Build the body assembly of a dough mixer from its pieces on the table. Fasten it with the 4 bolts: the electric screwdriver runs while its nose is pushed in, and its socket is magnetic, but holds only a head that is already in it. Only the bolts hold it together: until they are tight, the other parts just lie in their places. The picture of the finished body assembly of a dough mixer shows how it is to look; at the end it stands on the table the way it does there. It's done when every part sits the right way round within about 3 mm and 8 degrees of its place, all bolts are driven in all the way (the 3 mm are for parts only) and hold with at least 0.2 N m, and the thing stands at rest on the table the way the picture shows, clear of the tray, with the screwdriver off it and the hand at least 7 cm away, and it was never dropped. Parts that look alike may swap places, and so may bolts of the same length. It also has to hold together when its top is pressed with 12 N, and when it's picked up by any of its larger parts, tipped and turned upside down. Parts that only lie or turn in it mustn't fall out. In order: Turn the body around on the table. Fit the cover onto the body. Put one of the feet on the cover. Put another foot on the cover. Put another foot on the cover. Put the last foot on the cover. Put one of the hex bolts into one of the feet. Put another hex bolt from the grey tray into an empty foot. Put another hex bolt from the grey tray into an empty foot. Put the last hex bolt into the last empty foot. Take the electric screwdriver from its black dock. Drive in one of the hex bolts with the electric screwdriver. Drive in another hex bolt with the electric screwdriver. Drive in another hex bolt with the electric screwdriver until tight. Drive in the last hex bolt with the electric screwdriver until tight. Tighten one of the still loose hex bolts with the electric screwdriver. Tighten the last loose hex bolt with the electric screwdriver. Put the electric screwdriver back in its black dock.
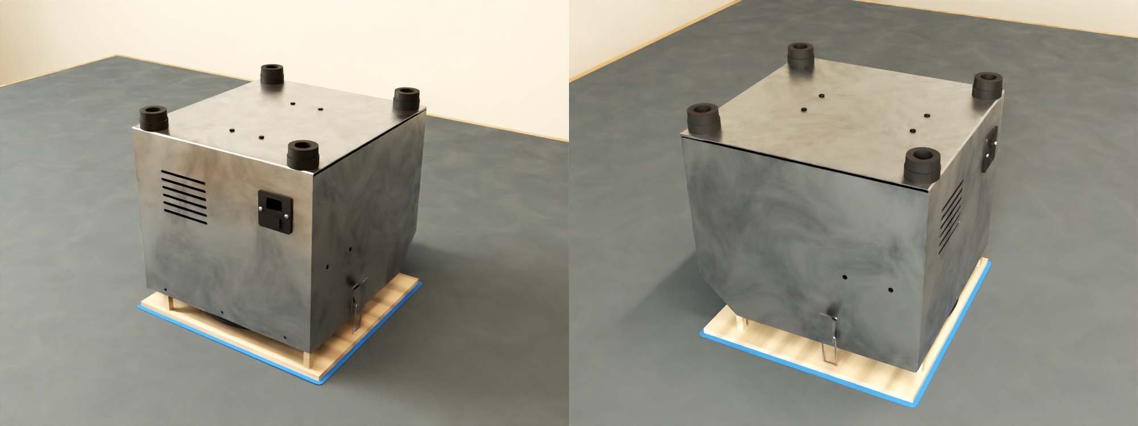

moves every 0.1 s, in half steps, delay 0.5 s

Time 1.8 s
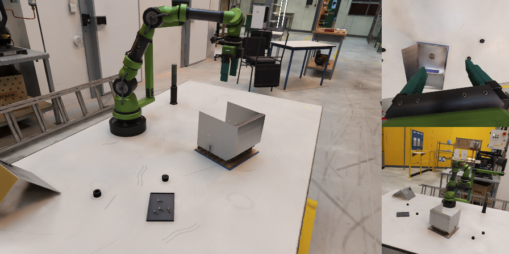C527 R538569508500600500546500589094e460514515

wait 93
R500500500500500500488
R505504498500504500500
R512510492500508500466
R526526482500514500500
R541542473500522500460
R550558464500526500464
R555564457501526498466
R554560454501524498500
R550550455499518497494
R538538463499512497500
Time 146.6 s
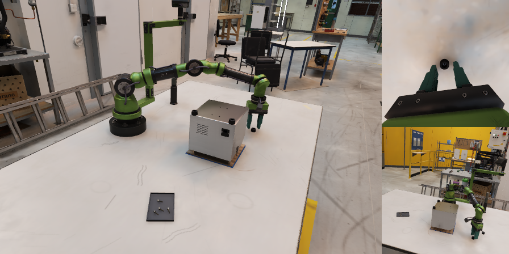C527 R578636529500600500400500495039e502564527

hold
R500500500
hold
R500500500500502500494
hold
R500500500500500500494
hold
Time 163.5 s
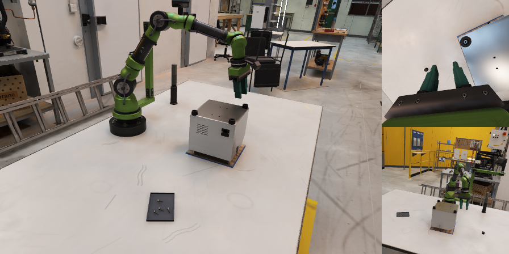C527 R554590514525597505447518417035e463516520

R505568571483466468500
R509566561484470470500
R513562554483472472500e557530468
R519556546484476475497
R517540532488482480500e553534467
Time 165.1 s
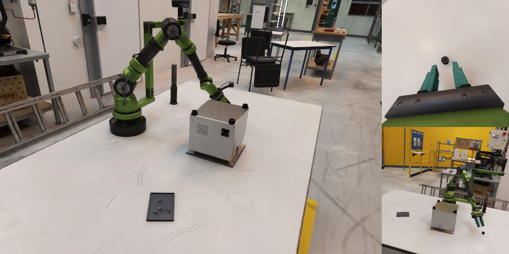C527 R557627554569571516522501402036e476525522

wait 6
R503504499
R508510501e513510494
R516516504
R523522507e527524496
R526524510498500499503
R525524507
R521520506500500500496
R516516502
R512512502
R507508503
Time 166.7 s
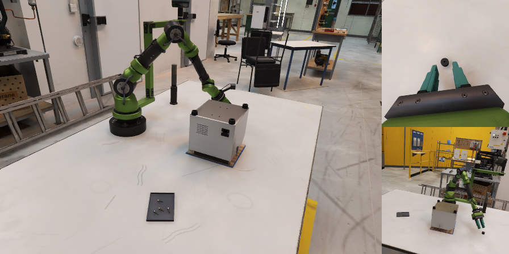C527 R561631555569571516522501402036e482529522

R506504502500500500504
R502502501
hold
R500500500500500500494
hold
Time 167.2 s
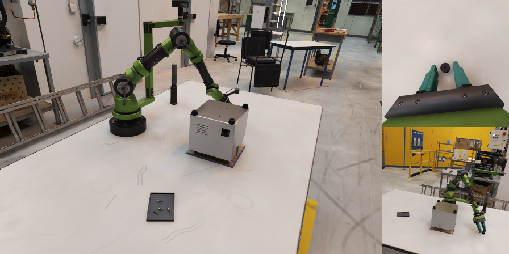C527 R566636556569571515522500402039e485533523

R500500500
R500500500500500500504
hold
R500500500500500500494
hold
hold
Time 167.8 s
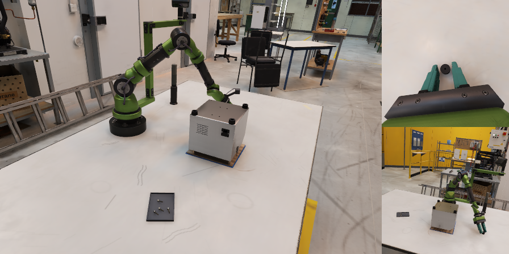C527 R566636557569571515522500402033e486534523

hold
R500500500500500500494
hold
hold
hold
hold
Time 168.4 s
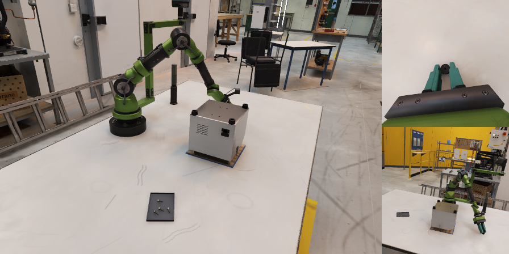C527 R566636557569571515522500402023e486534523

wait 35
R500494500
R500488500503502499500
R500480500508512501500
R500474500518522505500
R500470500528536506500
R498474499533546509500
R497476501538552508500
R496476500540554507500
R495476502538554506500
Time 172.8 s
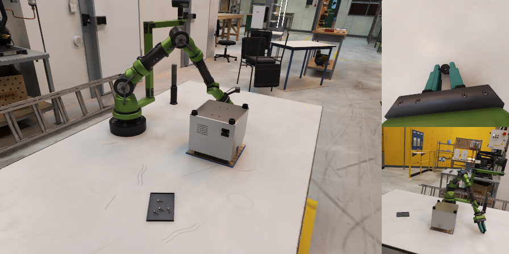C527 R566632557569571514513507401023e484531524

R492478505538554506500
R490480509539554504500
R490482509540554502500
R488484508540554501500
R484486509539554500500
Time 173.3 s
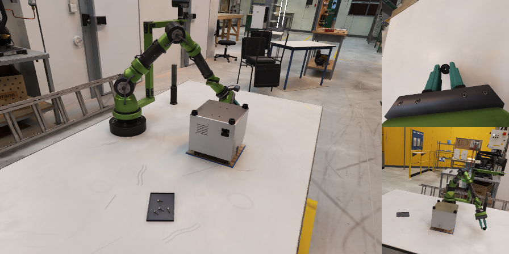C527 R565625557569572506467539414023e480528526

R479490509539554500500
R479494511539554498500
R477496508539554498500
R475498510538554495500
R476500508538554495500
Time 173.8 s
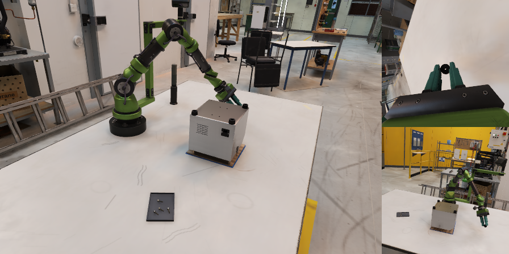C527 R562621559569572498433563460023e477526526

R476502508539554494500
R474504505539554494500
R473506504540554492500e501502503
R473506503538556491500
R474508501538556489500
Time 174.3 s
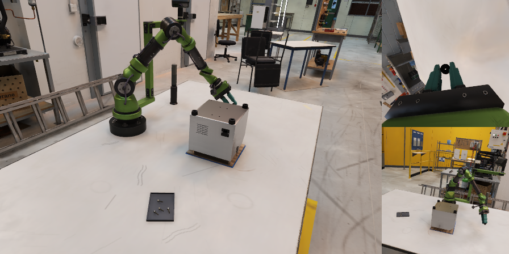C527 R556620562568573489430569521023e476525528

R471510502538554489500
R472512500537554487500
R474512501537554487500
R475514499538554485500
R477518498538554485500
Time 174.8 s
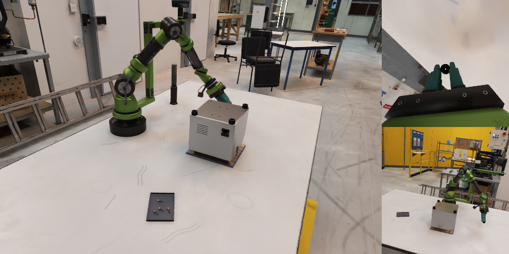C527 R549621563567572482456558569023e476525530

R479522498536552484500
R484524498534550483500
R488528498530546484500
R494530498522532487500
R498532499514518492500
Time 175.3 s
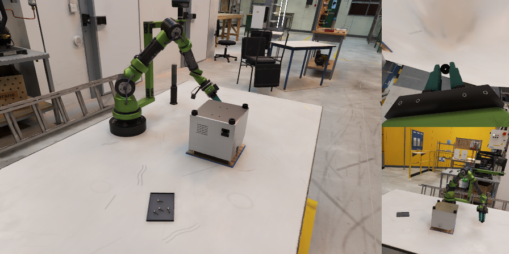C527 R542625562565571473511527596023e477527533

R500528500508508497500
R500522500
R500512500
R500508500
hold
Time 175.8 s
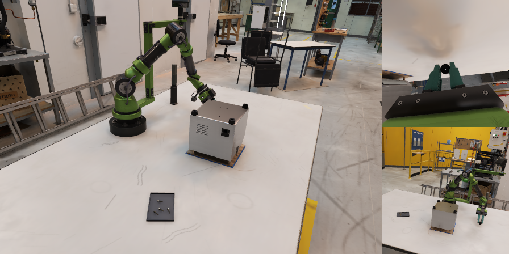C527 R539632562563570468545501589023e481532536

hold
hold
hold
hold
R498500499500502500515
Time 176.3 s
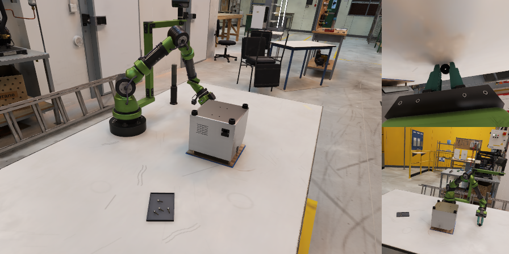C527 R539636562563570468546500589023e483534537

R498500499500502500510
R500500500
hold
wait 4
R500500500500500504500e505502487
R500500500506500513500
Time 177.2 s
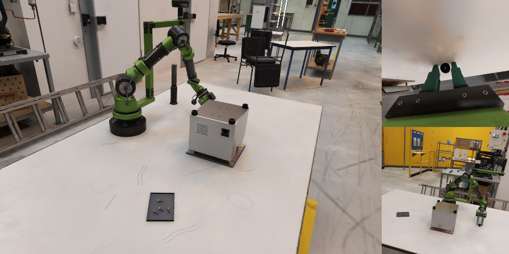C527 R539636562563570467546500589033e483534537

R503500499513500527500
R503498499521500540500
R503498499526500551500
R503498499529500554500
R502500501530498555500
R502502501529498554500e537552433
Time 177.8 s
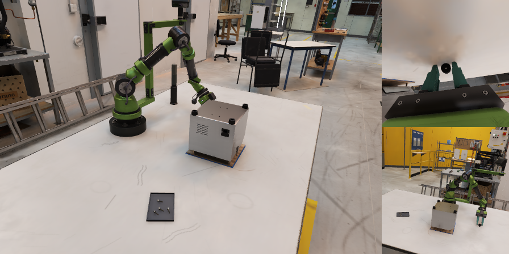C527 R539636562560574468546500589033e484534535

R502502501529500554500
R501502498528500556500
R500500500529498554500
R500502500529498554500
R500502500529498554500
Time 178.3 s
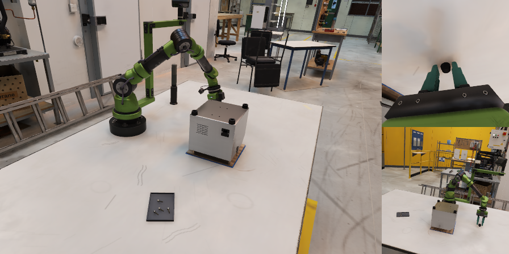C527 R539635562521597489546500589033e488536517

R501502498527498553500
R503502499524500550500
R501504498519500540500
R500504500512500524500
R500500500506500511500
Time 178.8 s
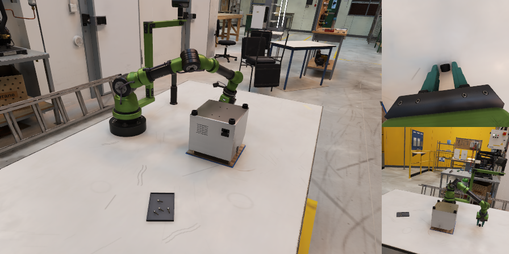C527 R540635562466592518546500589033e500559509

R500500500
hold
hold
hold
hold
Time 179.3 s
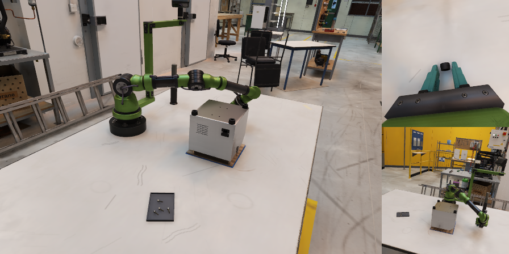C527 R540636562438572532546500589033e504576518

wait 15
R500500500500500500494
hold
hold
hold
R500500500500500500504
R500500500500500500504
R500500500500500500504
R500500500500500500504
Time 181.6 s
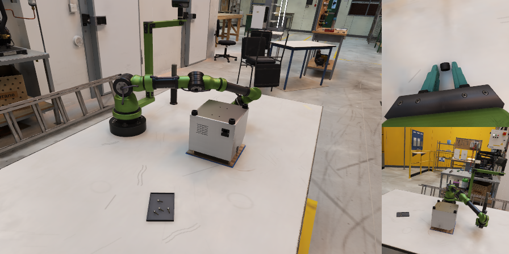C527 R540636562437570533546500589033e505577518

hold
hold
hold
hold
hold
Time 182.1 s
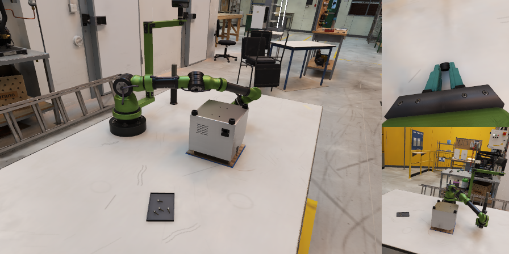C527 R540636562437570533546500589022e505577518

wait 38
R500494500
R500486500497500501500
R503470493489504502500
R505450481478508502500
R510436463463514503500
R511432444448520506500
R510432431441526503500
R506436423438528500500
R501438419438528495500
R497438419438528493500
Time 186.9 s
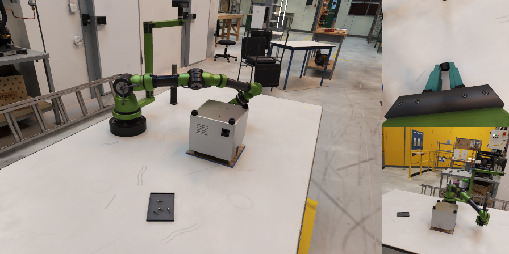C527 R541629560437572529549508587022e504573520

R490438421440530490500e476434484
R482440424441530486500
R475440430443528482500
R471440437443530480500
R468440443445530477500
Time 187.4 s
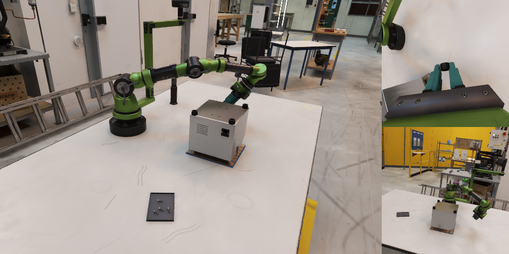C527 R543610539441581499568550553022e500558524

R465442446444530472500
R459444452446528468500
R455446457449528465500e437436486
R454458465454526465500
R455474472459524467500
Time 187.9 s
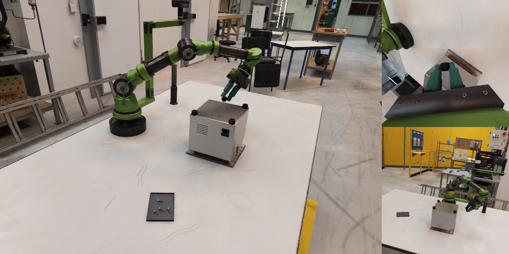C527 R537594521450581470585553502022e489538519

R466490483470518473500
R480502490479510481500
R493504497490504492500
R498502499497502497500
hold
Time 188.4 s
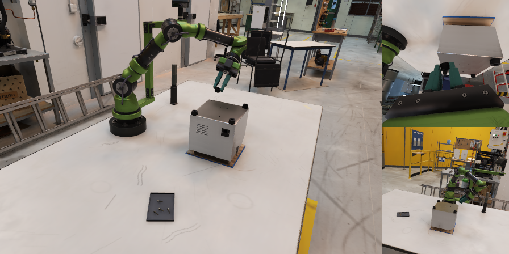C527 R526581509463574444591516462022e473522516

hold
hold
hold
hold
hold
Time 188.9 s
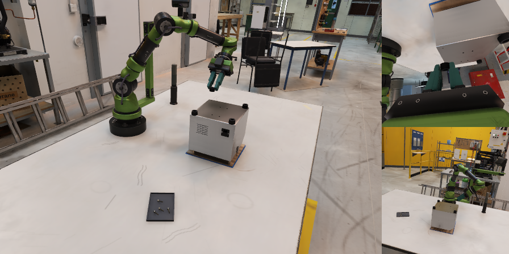C527 R522580507468571437589500454022e470520516

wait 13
R500502500
R500508500
R500516500
R502526501
R502534501
R501534503
R501526503
R500520500
R501514498
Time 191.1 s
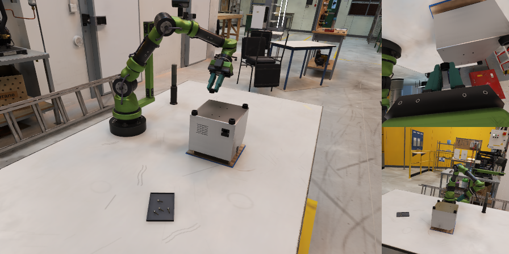C527 R522583507468571437589500454022e471520516

R500510500
hold
R500502500
hold
hold
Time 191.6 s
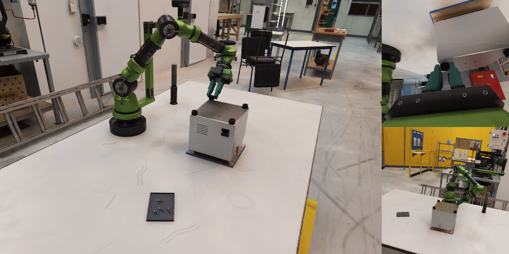C527 R522590507468571437589500454022e473522515

hold
R500500500500500500515
R500500500500500500510
hold
hold
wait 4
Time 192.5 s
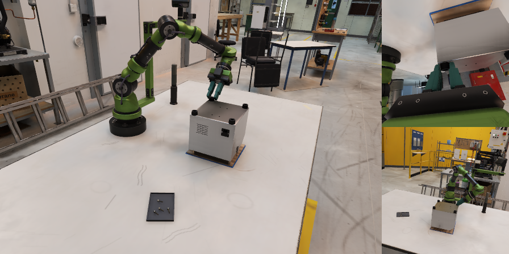C527 R522591507468571437589500454024e474523514

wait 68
R500496500
R500490500
R499480497500502500503
R498468495503502497500
R491460484512504492496
R482458463523510485500
R473466442531516480500e427464457
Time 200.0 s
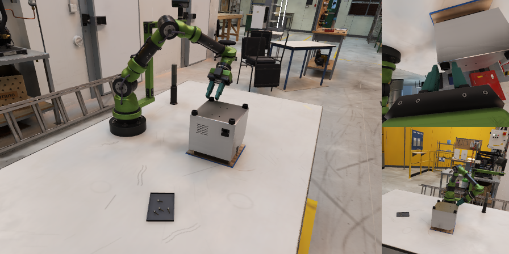C527 R522591507468571437589500454032e473522515

R467480429538520478500
R464492420541522477500
R461500417541522477494
R461506417540524479500
R464512415539526483500
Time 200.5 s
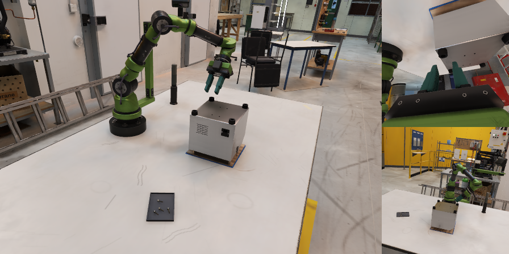C527 R520582503470578445587499450035e466517512

R464516415537526487497
R464520415537526488500
R462524415533526491500
R462530415528526494500
R462534415525528497496
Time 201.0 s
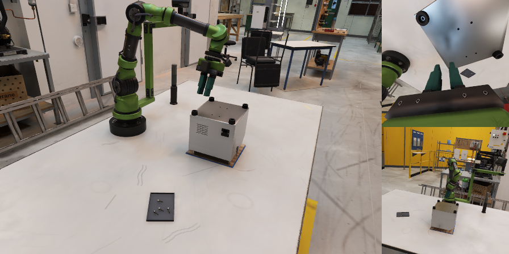C527 R510581480482597487574505432022e445510504

R464536415522528500500
R464540415516526502500
R464546415511526504500e501540430
R466550416506528507497
R467552419501528509507
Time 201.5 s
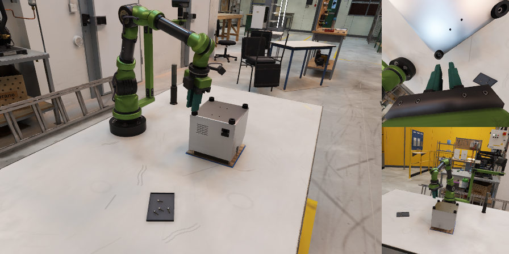C527 R500587457492598521556521420015e444515490

R465556418496528511500
R465560418491528512500
R469564419485528511500
R470568422480530514500
R471572425475530514503
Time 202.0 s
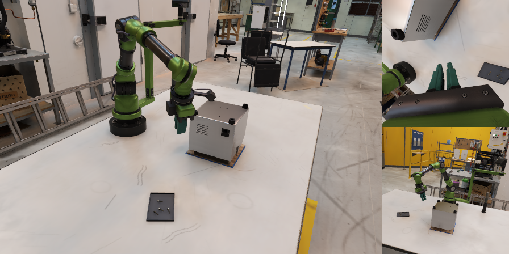C527 R491597436496594534536533413012e445523475

R472574427472530513500e507532475
R476572435472528513496
R482564448472524511500
R490550464478518507500
R495532479486512503506
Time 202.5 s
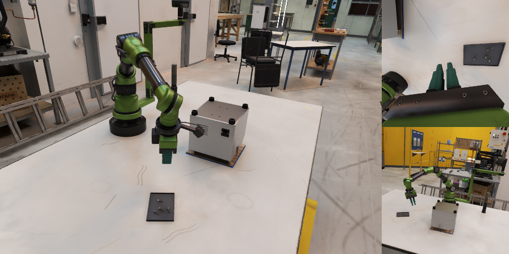C527 R482614415494596526508527404012e448534463

R497516490493506502500
R500506496496502500500
hold
hold
hold
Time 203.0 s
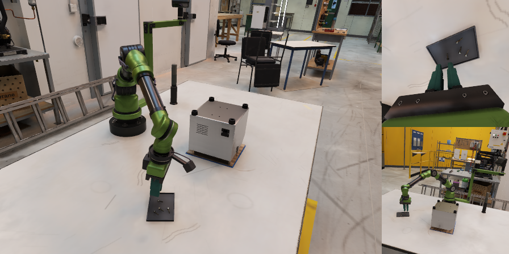C527 R476633399487599505482503402011e451542458

hold
hold
hold
hold
hold
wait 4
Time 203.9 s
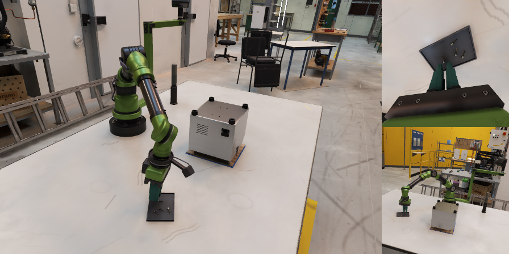C527 R476634398487599503480500402011e452542458

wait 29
R500502500
R500504500499498497500
R500508500500496496500
R500512500498494493500
R500514500498494493500
R498512499
R500510500
R500508500
R500508500
R499508502500500500489
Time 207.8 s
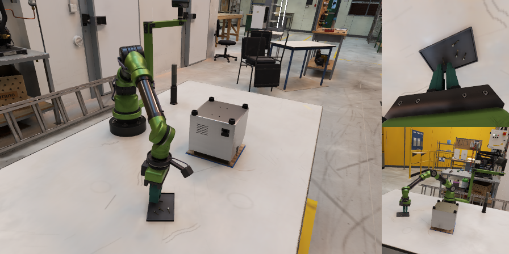C527 R476636398491600501484500401011e450542458

hold
hold
hold
R500508500503500499500
hold
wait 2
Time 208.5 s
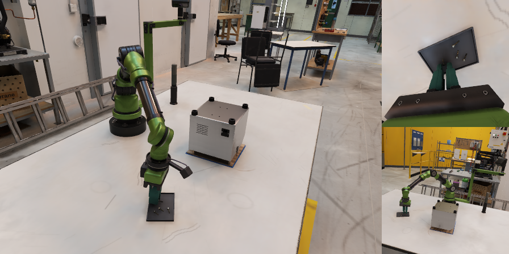C527 R476637398491600501484499401011e450542458

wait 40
R500502504
R500492504500498500500
R504468512494490500500
R507442520485482501500e489444541
R514428535478474502500
R519422550473466504500
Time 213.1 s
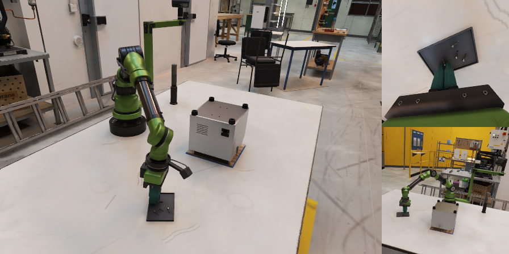C527 R476637397491600501484500401006e450542457

R525422563472462506500
R527424568471462508500
R528430573470462510500
R529434575470464512500
R530436578471464514500
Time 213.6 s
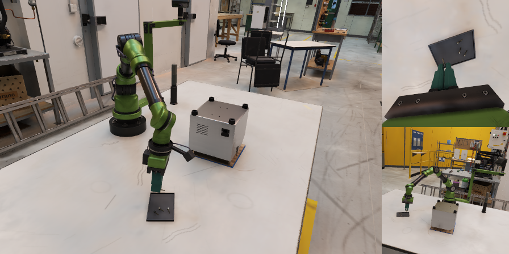C527 R478625403491599487500487401006e448526471

R531436581470466516500
R532440583471468519500
R534444584471470521500
R535446582470470523500
R535448582470472523500
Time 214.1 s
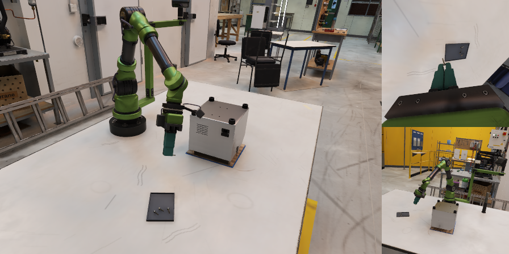C527 R484607421493591460532464412006e445513493

R537452587469474525500
R538454590468474526500
R538456592470476527500
R539462592470478529500
R541468593470480529500
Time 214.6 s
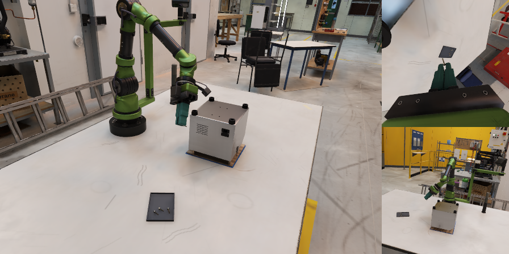C527 R494590445494573432566451443006e436508514

R545472595470482529500
R545482595471486532500
R545492595470488533500e594530511
R545502595468488533500
R545514590469490531500
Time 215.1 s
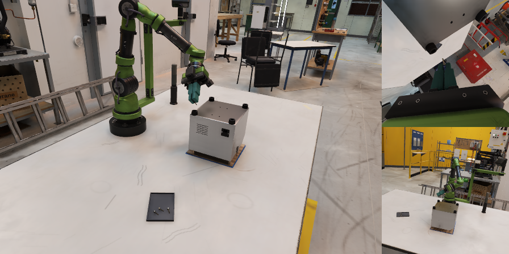C527 R505578470497549413587459474006e442508516

R538526575472492528500
R530532556476494523500
R519530533483496517500
R509522516491498512500
R502512505
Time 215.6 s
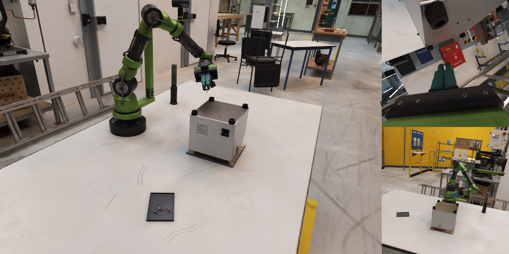C527 R517575495499522403598482495006e465517522

R502504501
R500500500500500500500
hold
R500500500
hold
